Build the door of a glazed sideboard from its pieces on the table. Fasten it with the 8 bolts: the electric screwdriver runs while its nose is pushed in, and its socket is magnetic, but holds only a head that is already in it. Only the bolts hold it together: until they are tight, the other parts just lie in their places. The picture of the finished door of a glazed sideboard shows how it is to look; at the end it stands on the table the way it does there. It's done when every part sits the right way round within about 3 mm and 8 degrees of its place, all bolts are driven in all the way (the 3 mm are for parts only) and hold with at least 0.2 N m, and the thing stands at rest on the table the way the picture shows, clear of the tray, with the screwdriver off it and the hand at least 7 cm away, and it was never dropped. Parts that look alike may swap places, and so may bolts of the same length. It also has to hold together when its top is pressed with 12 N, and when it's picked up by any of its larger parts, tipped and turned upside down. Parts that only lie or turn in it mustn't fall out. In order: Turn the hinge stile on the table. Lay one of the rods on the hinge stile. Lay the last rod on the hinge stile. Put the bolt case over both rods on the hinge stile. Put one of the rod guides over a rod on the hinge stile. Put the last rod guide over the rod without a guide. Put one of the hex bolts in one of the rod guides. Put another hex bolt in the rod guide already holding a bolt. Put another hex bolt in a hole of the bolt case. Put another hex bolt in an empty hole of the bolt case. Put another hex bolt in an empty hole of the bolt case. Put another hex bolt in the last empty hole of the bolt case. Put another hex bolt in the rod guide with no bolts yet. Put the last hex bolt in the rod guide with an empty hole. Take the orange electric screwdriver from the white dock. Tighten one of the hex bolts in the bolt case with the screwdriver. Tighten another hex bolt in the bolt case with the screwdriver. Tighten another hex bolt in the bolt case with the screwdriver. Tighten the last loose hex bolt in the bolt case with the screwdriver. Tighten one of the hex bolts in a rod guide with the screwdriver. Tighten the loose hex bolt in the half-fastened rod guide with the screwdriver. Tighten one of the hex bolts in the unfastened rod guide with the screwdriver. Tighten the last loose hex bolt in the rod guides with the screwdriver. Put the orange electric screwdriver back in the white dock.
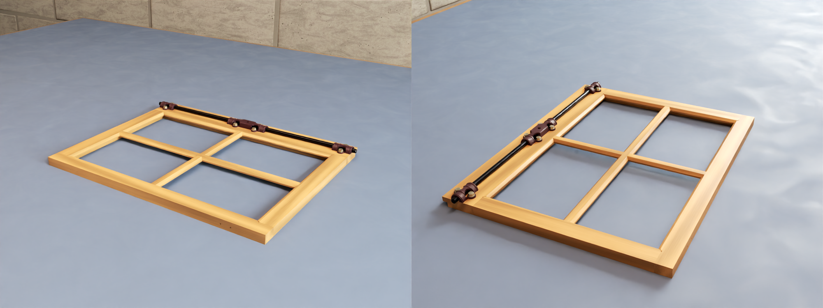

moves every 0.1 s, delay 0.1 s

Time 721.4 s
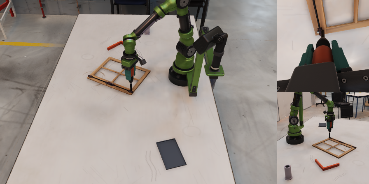C544 R485732521500600500549500587038e545632544

hold
hold
hold
hold
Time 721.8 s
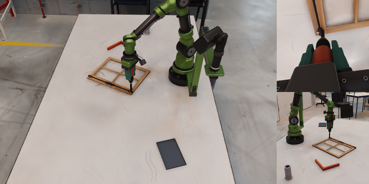C544 R485732521500600500549500587038e545632544

hold
hold
hold
hold
